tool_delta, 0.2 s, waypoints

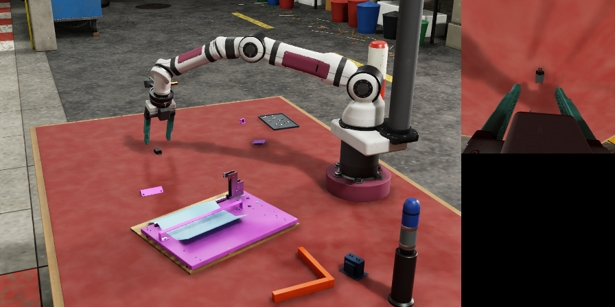R -235 644 1680, -16 94 30, -88 0 -47, 60. Camera 1456, -1 38 92, 100 2 0

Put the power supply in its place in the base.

R505500515500500500487
